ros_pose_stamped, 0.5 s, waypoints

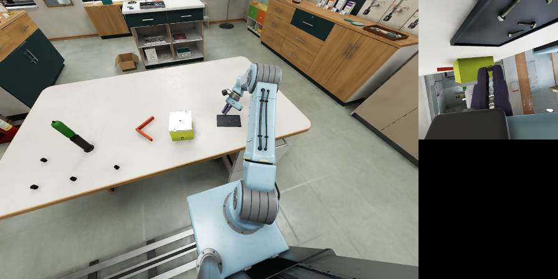R 578 -110 818, -33 69 -64, -90 -44 -1, 6. Base. Camera 9 163 1407, 55 -17 -81, -30 -95 0
pose: {position: {x: 0.5775, y: -0.1101, z: 0.8181}, orientation: {x: -0.770, y: 0.477, z: 0.357, w: 0.228}}
gripper: {position: 0.0059}
base: {forward: 0.0000, left: 0.0000, turn_left: 0.000}

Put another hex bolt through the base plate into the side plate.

pose: {position: {x: 0.5485, y: -0.0020, z: 0.8796}, orientation: {x: -0.896, y: 0.409, z: 0.154, w: 0.078}}
gripper: {position: 0.0000}
